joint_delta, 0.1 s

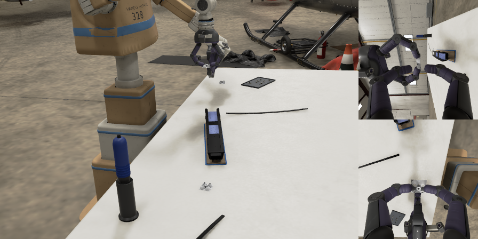R joints 113 9 -117 94 -65 19 -6, 401 -130 172, -1 0 -100, -100 1 1, 22, tips 0 -20 130, 0 19 130. L joints 53 16 -84 73 -7 33 49, 401 -111 180, 0 -100 0, 0 0 -100, 23, tips 0 20 130, 0 -20 130. Torso joints 496. Base. Camera 761 -1589 558, -29 88 -37, 95 29 -6

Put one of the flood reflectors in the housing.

R500500500500500500500497t500501499i500499499 L502468501482499485499501t500501500i500500500 B500500500
